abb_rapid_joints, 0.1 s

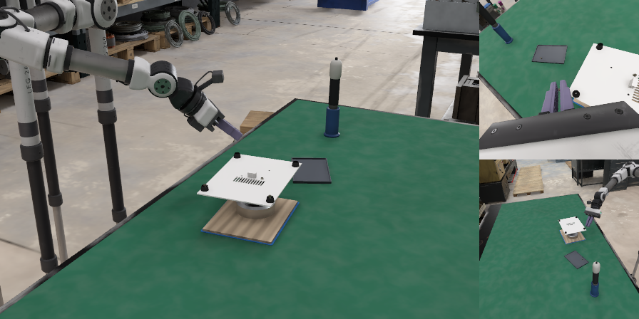R joints 89 92 -109 126 -88 26 -15, 688 -56 145, 52 53 -67, 71 -70 0, 6. Torso joints 679. Base. Camera 1331 -1240 670, -43 81 -40, 88 47 -1
MoveAbsJ [88.8,92.5,-108.9,126.2,-88.0,25.9,-14.9], vmax, fine, tool0;
g_MoveTo 6.1;
Set_torso [678.7];
Set_base [0.0,0.0,0.0];

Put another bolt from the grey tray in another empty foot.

MoveAbsJ [89.2,90.6,-108.6,124.2,-85.1,26.4,-19.4], vmax, fine, tool0;
g_MoveTo 4.9;
Set_base [0.1,-0.1,0.0];
